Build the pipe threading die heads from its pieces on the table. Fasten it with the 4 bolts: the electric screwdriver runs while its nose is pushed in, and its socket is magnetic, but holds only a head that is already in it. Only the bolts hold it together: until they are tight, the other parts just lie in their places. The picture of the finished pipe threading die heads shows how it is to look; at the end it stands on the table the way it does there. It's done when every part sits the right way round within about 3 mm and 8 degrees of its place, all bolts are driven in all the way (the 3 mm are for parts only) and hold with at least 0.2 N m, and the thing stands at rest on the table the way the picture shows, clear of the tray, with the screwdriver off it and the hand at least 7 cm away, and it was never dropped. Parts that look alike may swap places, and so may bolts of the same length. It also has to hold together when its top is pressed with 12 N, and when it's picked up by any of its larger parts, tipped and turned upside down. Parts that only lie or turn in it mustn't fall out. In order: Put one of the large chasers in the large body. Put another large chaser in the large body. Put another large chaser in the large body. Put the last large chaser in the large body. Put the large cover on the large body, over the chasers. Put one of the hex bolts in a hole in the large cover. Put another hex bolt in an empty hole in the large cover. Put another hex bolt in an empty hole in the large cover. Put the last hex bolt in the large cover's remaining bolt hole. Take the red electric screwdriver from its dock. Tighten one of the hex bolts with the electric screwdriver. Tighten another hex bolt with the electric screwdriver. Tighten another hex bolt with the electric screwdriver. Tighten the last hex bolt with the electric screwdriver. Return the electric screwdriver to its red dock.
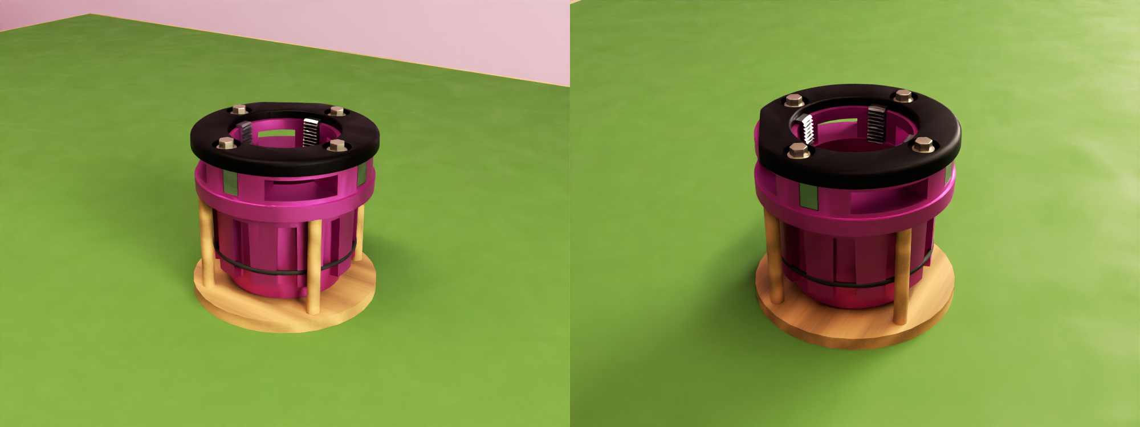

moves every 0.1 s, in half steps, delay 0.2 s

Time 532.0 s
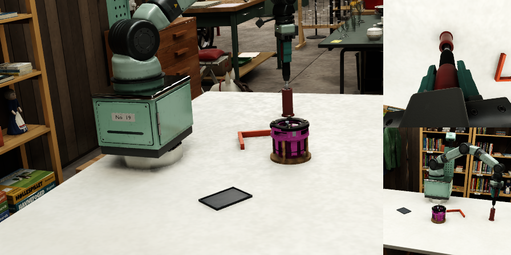C517 R578600762500600500513500401034e518514715

R504432498
R501444497
R498456486500504500500
R492468466500508500500
R487480442500512500500
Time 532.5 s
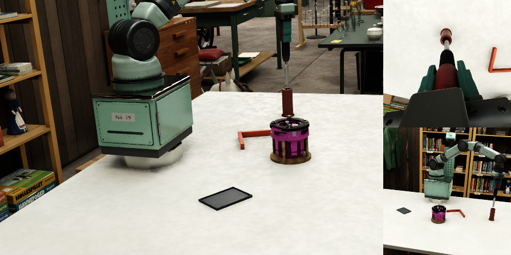C517 R578583761500600500513500401034e515508713

R485488421500516500500
R482494405498520501500
R477496399498522501500
R474498398500522500500
R476498401500522500500
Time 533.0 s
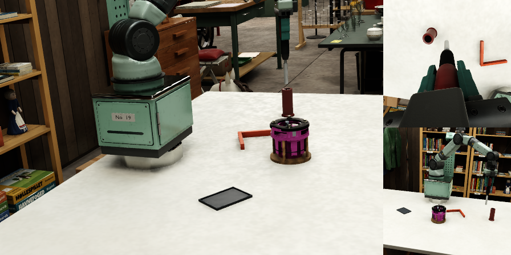C517 R574579744500600500499500400034e510496703

R475500404500522500500
R475502399498522501500
R475502395498522501500
R473500396500522500500
R473496396500522500500
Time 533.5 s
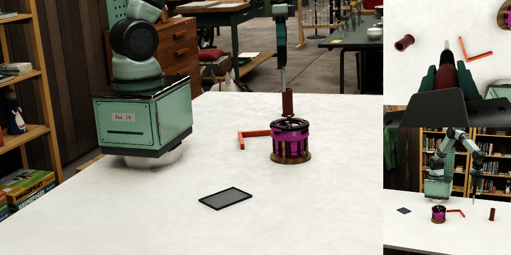C517 R568580718500600500480500402034e502484691

R475494399500522500500
R476496397498522501500
R474498398499522503500
R474498398501522502500
R474498393500522500500
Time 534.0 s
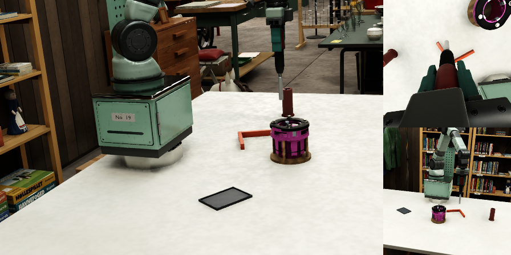C517 R562580691500600500461500408034e495477680

R473500394500522500500
R475500399498522501500
R477500409498520501500
R484502430500514500500
R489504450500510500500
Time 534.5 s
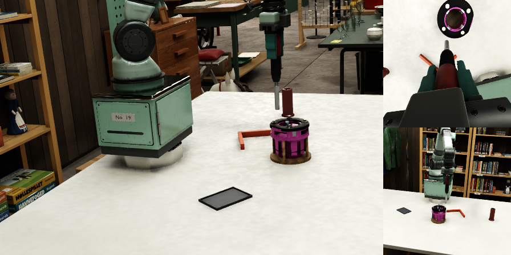C517 R555580665500600500444500417034e490474671

R494504472
R498504490
R499502498500502500500
hold
hold
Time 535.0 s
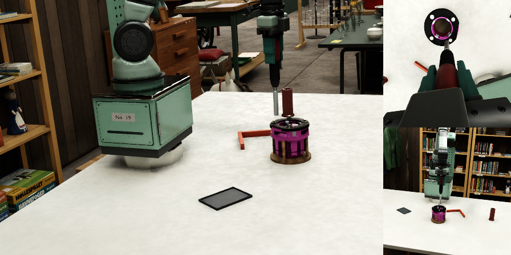C517 R553581656500600500439500421034e489474668

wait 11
R499498498
R498498496
R496500495
R496500495
R495502494
R495502494
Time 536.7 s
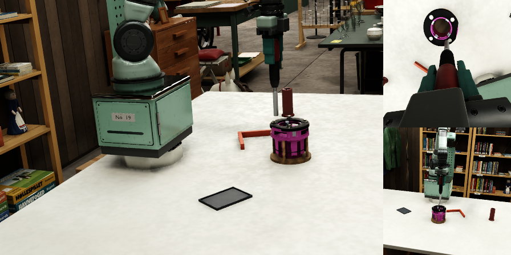C517 R553582655500600500438500421034e489474668

R495502494
R496500495
R498502495
R498504496
hold
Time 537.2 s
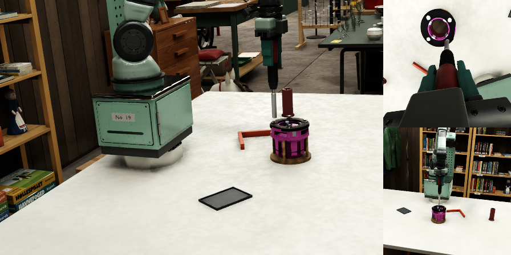C517 R552582654500600500438500421034e489473667

R500500500
R500500500
hold
R500500500
hold
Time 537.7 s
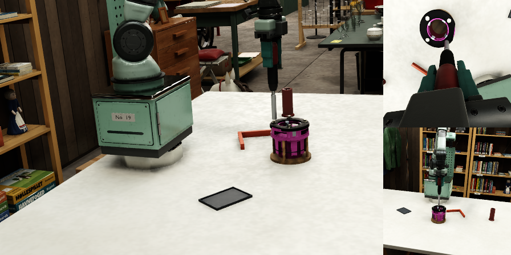C517 R551583653500600500438500421034e489474667

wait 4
R501502502
R499508503
R498510501
R500510500
R500510500
hold
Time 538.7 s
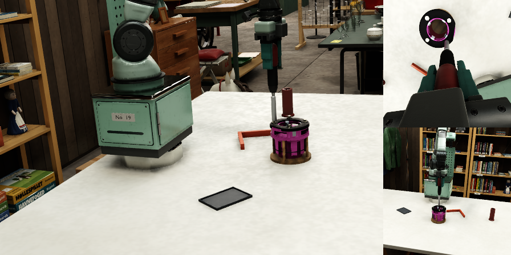C517 R551585653500600500438500421034e490474667

hold
hold
R501506502
R500508500
hold
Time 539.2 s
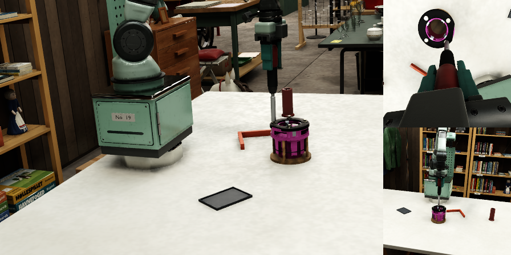C517 R551585653499600500438499421034e491474667

hold
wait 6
R500504500
R500506500
R500508500
R500508500
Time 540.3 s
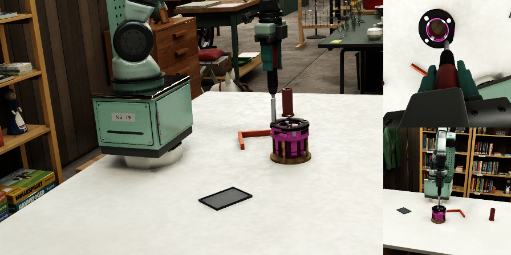C517 R551586653499600500438499421034e491474667

hold
R500508500
hold
R500508500
R501508502
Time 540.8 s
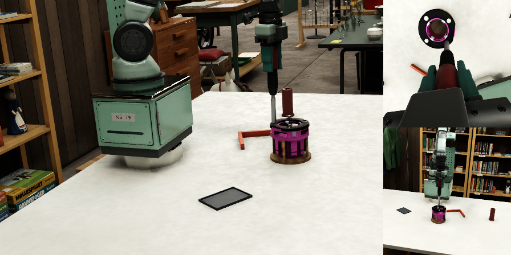C517 R551587653499600500438499421034e492475667

hold
R500508500
R500510500
hold
hold
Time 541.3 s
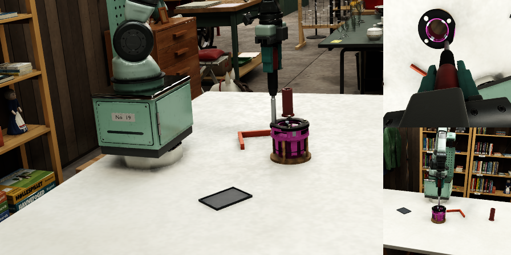C517 R551587653499600500438499421034e492475667

hold
R500508500
R500510500
hold
hold
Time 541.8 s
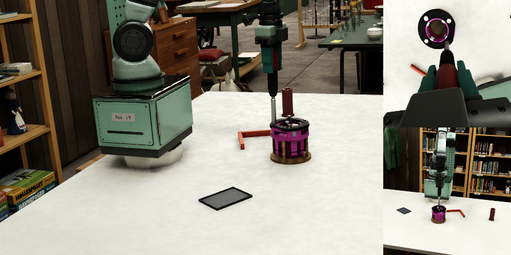C517 R551588653499600500438499421034e492475667

hold
R500510500
hold
hold
hold
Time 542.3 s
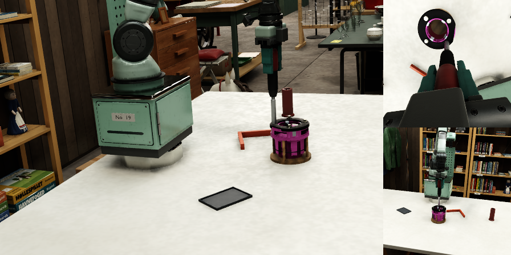C517 R551588653499600500438499421034e492475667

hold
hold
hold
Re503500481
hold
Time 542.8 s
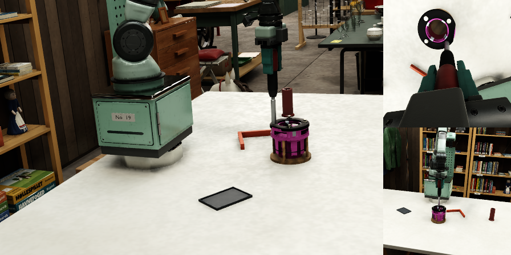C517 R551588653499600500438499421034e492475667

hold
R500506500
R498504501
R500498500
R500494500
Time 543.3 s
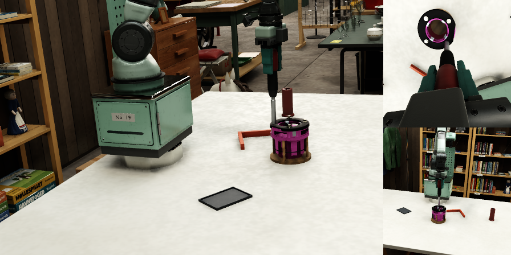C517 R551588653499600500438499421034e492475665

R500488500
R500484500
R504478498
R512478497
R523482492
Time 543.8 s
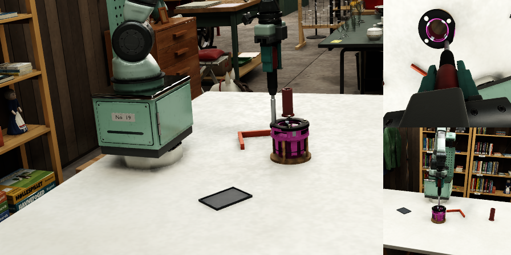C517 R551586653500600500438500421034e491474665

R533486490
R544488487
R548490485
R548492485
R545496484
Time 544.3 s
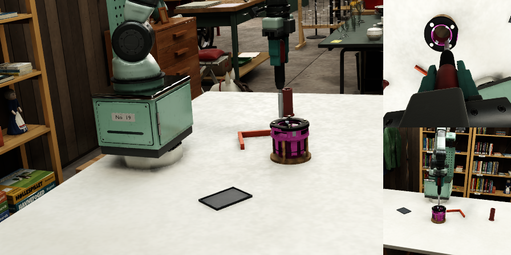C517 R558582651499600500438500421034e493475664

R542498486
R532500488
R523498492
R515498493
R507498497
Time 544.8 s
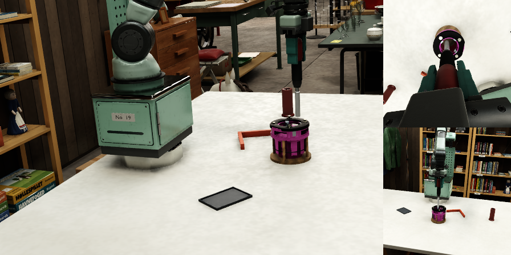C517 R569581648499600500438500421034e501480663

hold
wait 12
R501498502
hold
R504498505
R507500506
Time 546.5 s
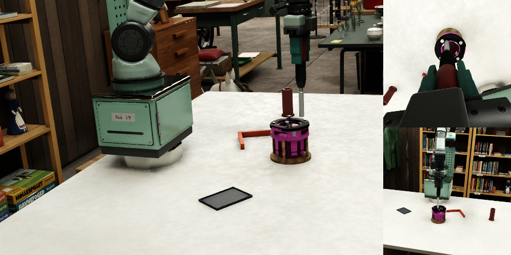C517 R571581647500600500438500421034e503481662

R509500509
R507500510
R509502509
R507504506
R504504505
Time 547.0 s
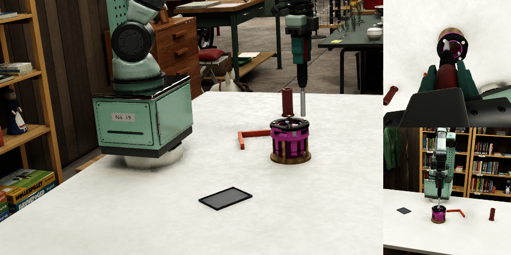C517 R572582649500600500438500421034e504481663

R502504504
R501504502
hold
R500502500
hold
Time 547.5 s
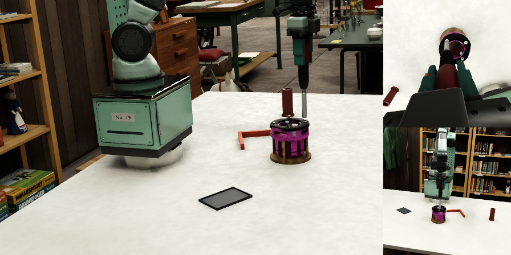C517 R573583650500600500438500421034e505482663

hold
R502498499
hold
hold
hold
